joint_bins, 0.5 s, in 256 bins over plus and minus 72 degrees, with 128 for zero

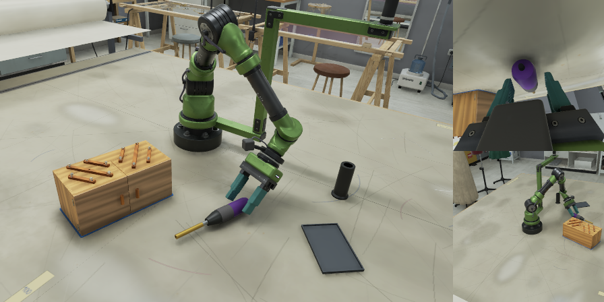R joints -41 41 37 114 -100 82 -56, 257 312 797, 62 -23 -75, 35 94 0, 55. Camera 879 607 1348, -75 -42 -51, -52 85 6

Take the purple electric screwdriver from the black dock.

101 146 114 121 100 171 132 150
